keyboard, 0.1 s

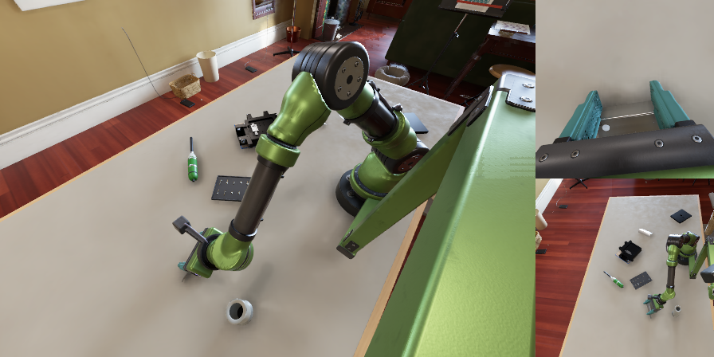R -196 514 140, -62 76 21, 33 1 94, 66. Camera 537, 0 81 59, 100 0 0

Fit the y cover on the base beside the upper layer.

> d4 r1 w1
